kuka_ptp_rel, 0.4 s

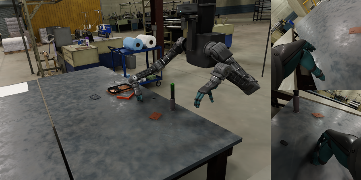R joints 36 30 -44 72 83 -74 -52, 517 -150 -1, -27 7 -96, 26 97 -1, 19, tips 17 23 107, 17 71 108, 7 44 74, -10 41 66. L joints -27 40 53 126 63 -87 -7, 354 529 226, 0 0 -100, -100 0 0, 96, tips 15 12 123, 21 -106 124, 4 -106 125, -13 -107 122. Torso joints 343. Base. Camera 1066 1469 772, -27 -89 -36, -95 32 -8

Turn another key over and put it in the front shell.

R: PTP_REL {A1 -0.10, A2 -0.17, A3 -0.02, A4 -0.30, A5 -0.07, A6 0.15, A7 -0.24}
L: PTP_REL {A1 -0.01, A2 0.01, A3 0.06, A4 -0.03, A5 0.03, A6 -0.03, A7 -0.05}
